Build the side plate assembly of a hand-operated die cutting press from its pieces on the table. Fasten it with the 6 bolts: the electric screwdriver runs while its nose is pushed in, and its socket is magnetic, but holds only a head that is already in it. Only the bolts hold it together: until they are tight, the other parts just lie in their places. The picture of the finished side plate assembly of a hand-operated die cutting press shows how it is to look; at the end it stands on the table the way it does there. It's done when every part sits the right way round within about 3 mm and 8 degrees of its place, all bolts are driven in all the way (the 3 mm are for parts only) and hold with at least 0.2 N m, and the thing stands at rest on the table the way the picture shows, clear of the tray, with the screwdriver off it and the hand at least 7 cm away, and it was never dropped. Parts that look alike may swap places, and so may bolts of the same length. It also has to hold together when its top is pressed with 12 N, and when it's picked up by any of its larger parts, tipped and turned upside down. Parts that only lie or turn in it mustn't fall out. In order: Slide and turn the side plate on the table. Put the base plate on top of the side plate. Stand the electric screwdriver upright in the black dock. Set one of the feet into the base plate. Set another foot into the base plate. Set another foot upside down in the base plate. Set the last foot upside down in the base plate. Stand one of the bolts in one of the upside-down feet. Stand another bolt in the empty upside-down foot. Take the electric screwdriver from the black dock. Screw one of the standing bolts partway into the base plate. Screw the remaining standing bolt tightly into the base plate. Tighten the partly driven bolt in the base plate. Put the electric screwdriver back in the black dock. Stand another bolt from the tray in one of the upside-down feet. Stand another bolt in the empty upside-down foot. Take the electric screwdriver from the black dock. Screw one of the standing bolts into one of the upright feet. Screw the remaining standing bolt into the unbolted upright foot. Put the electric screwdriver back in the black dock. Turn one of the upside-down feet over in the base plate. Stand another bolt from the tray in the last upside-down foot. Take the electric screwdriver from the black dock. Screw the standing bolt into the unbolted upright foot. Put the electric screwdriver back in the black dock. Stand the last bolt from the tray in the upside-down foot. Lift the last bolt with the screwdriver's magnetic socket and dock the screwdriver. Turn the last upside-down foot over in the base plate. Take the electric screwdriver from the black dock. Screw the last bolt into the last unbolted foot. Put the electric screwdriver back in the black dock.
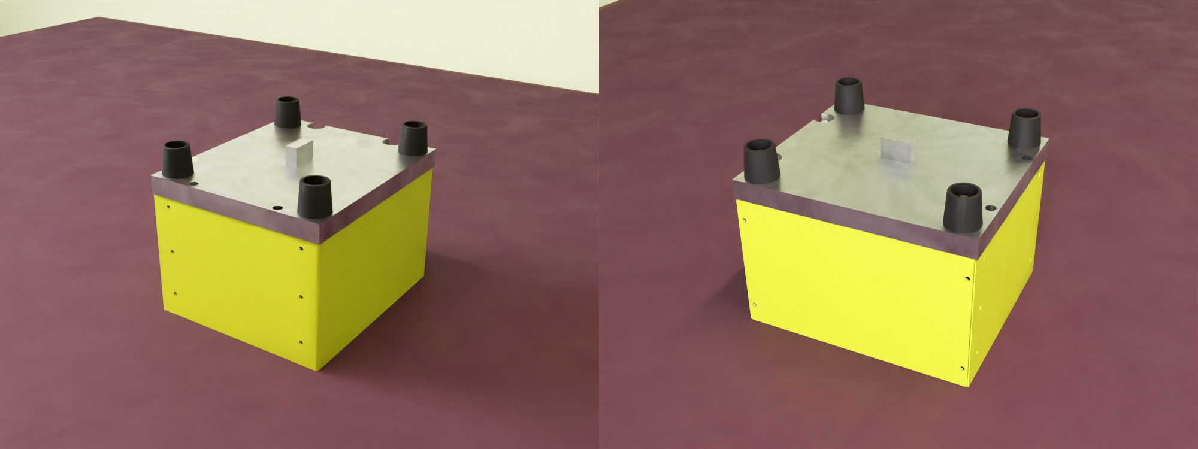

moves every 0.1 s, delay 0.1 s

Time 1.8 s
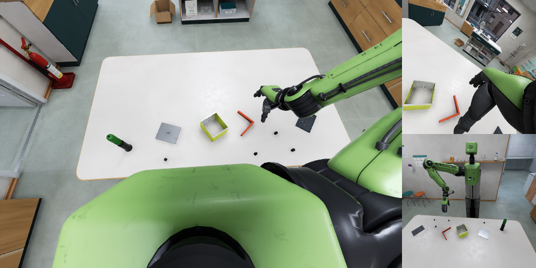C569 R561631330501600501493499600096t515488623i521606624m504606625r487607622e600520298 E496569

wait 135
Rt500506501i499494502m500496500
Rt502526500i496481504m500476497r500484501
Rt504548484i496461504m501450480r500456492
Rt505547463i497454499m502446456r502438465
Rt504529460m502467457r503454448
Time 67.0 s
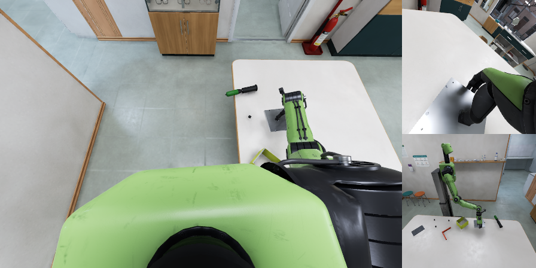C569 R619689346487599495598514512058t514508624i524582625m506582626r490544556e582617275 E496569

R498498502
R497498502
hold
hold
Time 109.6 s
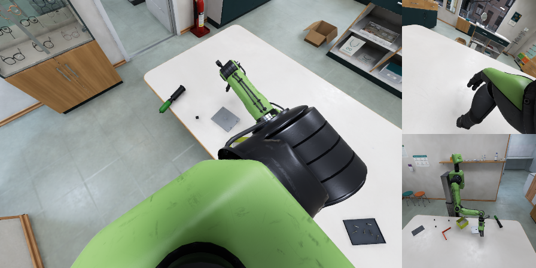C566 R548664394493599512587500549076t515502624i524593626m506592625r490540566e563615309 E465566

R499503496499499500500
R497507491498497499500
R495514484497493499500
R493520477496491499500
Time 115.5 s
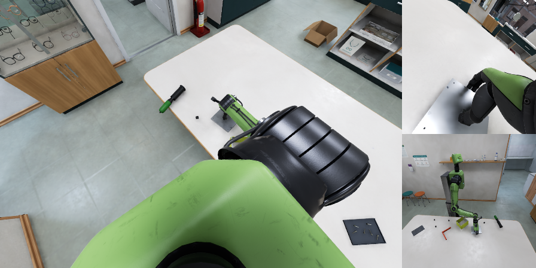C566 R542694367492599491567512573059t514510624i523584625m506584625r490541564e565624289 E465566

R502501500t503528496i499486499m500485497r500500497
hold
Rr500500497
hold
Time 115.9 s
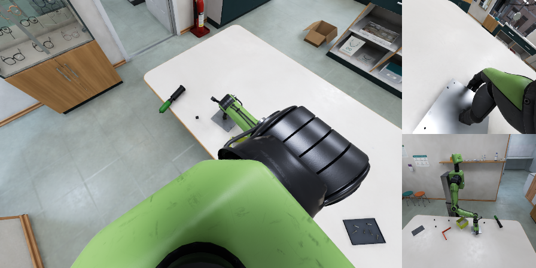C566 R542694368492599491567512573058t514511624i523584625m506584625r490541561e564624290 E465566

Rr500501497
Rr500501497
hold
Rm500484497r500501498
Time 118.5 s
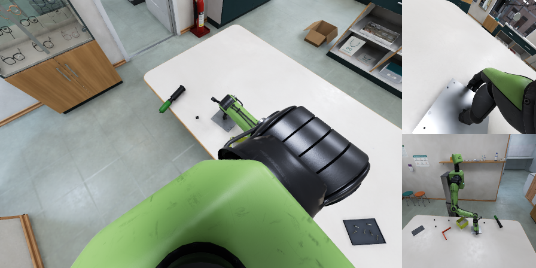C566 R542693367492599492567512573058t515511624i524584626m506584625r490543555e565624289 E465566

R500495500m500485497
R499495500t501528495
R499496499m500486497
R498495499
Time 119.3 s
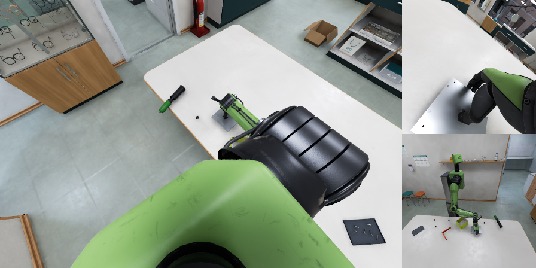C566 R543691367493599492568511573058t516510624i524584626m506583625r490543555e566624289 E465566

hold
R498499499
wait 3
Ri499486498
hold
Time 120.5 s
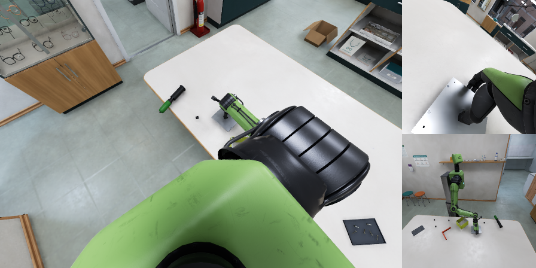C566 R543691367493599492568511573058t515510624i524583625m506583625r490543555e566624289 E465566

hold
hold
Ri500487499
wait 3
Rt502528495
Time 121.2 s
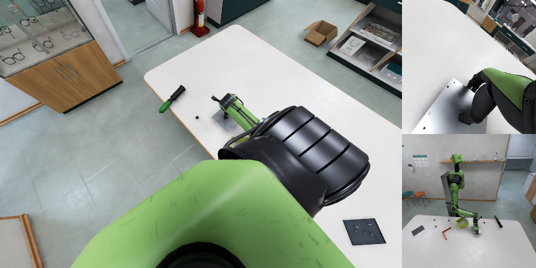C566 R543691367493599492568511573058t515510624i524583625m506583625r490543555e566624289 E465566

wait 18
R498498499
R498496499
R498492500i499486499
R496487502499500499500t502528495
R493483505
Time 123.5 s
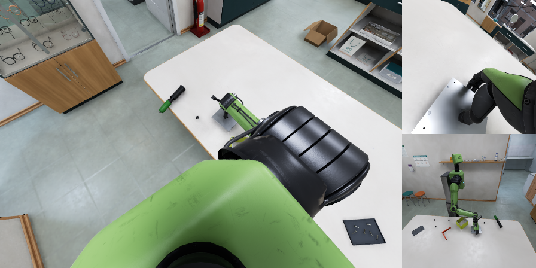C566 R543690367494599492568510573058t515510624i524583625m506583625r490543555e566623289 E465566

R487481511499498499500
R482479518499495500500
R476476525498493500500
R473474528498491500500
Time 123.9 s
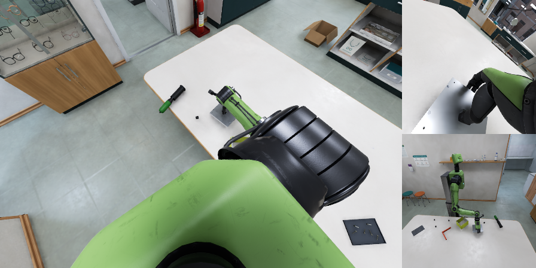C566 R539682372496600491566509575058t515510624i524583625m506583625r490543555e564623293 E465566

R471472529499490501500
R471472528499490501500
R470471527498490501500
R470471525498490501500
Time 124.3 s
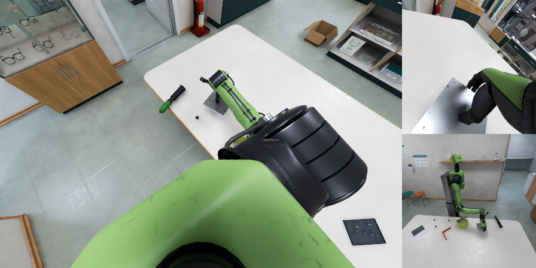C566 R528671384498599489555510583058t515510624i524584625m506583625r490543555e554622304 E465566

R471472522499491502500
R476476518499492501500
R483482512499494501500
R490487507500496501500
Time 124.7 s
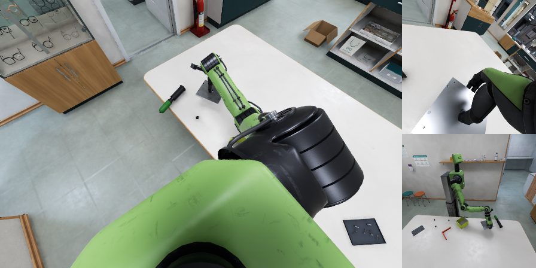C567 R517660394498599487543513589058t515510624i524584625m506583625r490543555e543618313 E465566

R495493503
hold
hold
hold
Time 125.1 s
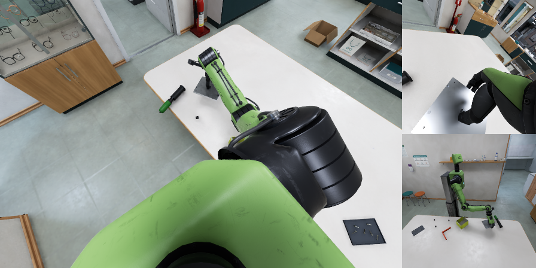C566 R514657396498599487540512591058t515510624i524584625m506583625r490543555e541617315 E465566

B499500499
R502498499499501500500 B495500492
R510499499500503499500 B487500478
R522499498501505498500 B478501462
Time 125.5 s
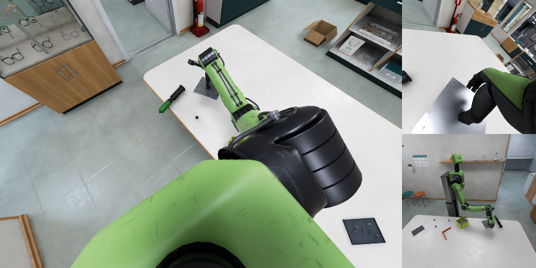C567 R515658396499599487541513591058t516510624i524584625m506583625r490543555e542617314 E465566

R532499496501507497500 B470501448
R533498495501507497500 B464502438
R526499496501506497500 B460502432
R520499497501505497500 B459503429
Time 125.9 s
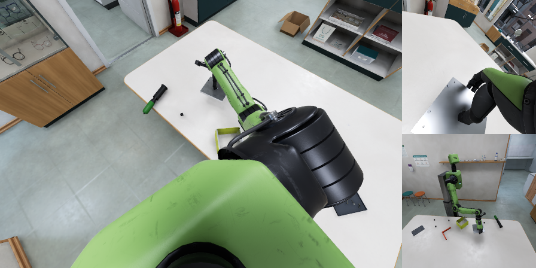C567 R526658395502599488549509587058t516510624i524584625m506583625r490543555e548616313 E465566

R511499498 B460503430
R503498499 B463502436
R492498500499499501500 B468502447
R481498504499498501500 B469501442
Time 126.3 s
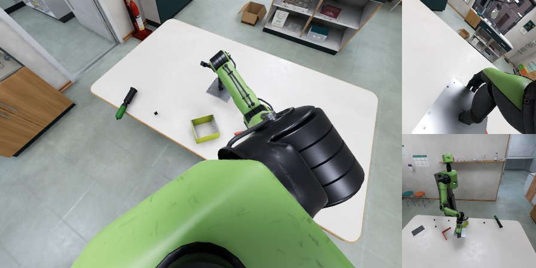C566 R531659396504599490553507584058t514511624i524583625m506584625r490543555e550616314 E465566

R491498500499498501500t499528495 B477500459
R480493499499494504500t502527495 B492500485
R461496503497491504500
R453499506497491504500t504527495
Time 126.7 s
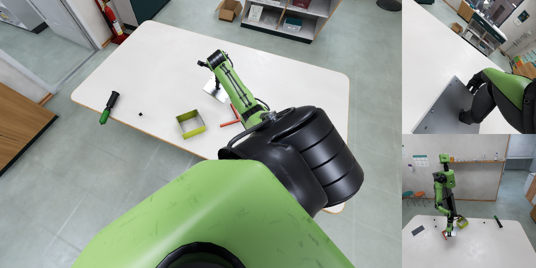C566 R525658396501599489549509587056t513511624i525584626m506581625r490543555e545617316 E465566

R468499504498494503500i498485498
R488496499499497502500
hold
hold
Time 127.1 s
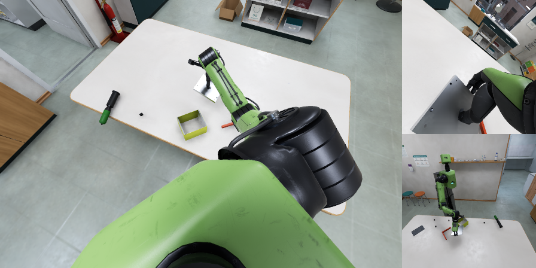C567 R515658396499599486540513591056t515511624i525584625m506581625r490543555e542617315 E465566

hold
R497500500
hold
R501497499
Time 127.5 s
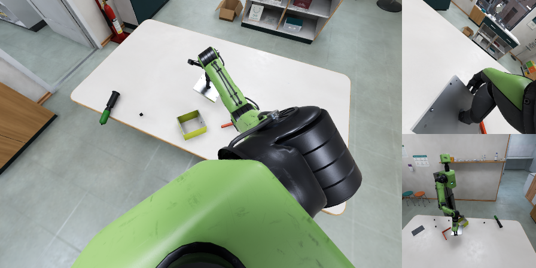C567 R514658396499599486540513591056t515511624i525584625m506581625r490543555e542617314 E465566

R499497498500499500500
R494499497500497500500
R489502494500493500500
R485502491500489499500
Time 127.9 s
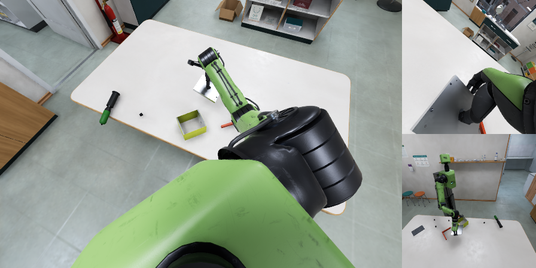C566 R514658395499599487538513592056t515511624i525584625m506581625r490543555e541617314 E465566

R482503486500485499500
R479505483500483499500
R478507481500483499500
R478506481500483499500
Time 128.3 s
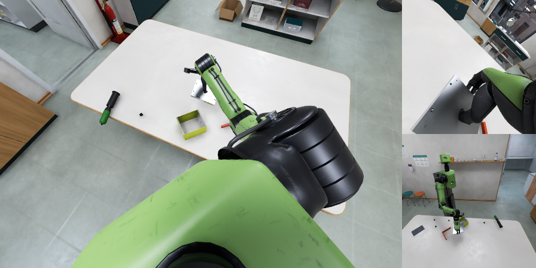C566 R507660390504599488519511597056t515511624i525584625m506581625r490543555e540621310 E465566

R479505479500483499500
R479505476499483498500
R479505475499482498500
R479505474500482498500
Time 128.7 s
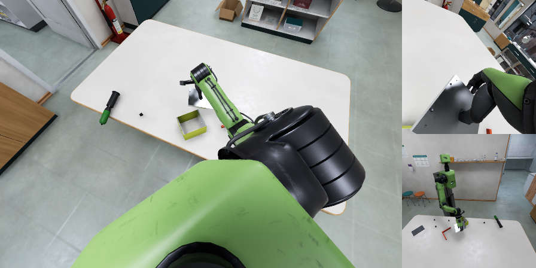C566 R499663382509599490495511599056t515511624i525584625m506581625r490543555e538625302 E465566

R480505475500483499500
R482504476499485499500
R485502480499488499500
R489501484499491499500
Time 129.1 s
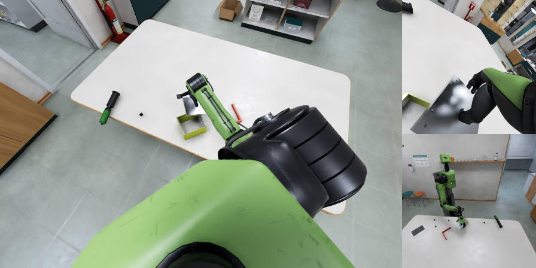C566 R491665372514599493470511595056t515511624i524584625m506581625r490543555e536629294 E465566

R493500490499495500500t501527495
R496499495499498500500
hold
hold
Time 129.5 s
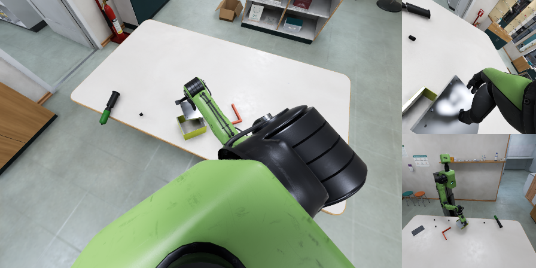C566 R488666367516599494462511592056t515511624i524584625m506581625r490543555e535630291 E465566

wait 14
Rt502527495
hold
hold
hold
hold
hold
hold
hold
hold
hold
hold
hold
hold
Ri498484498
hold
hold
Rm501489497
hold
hold
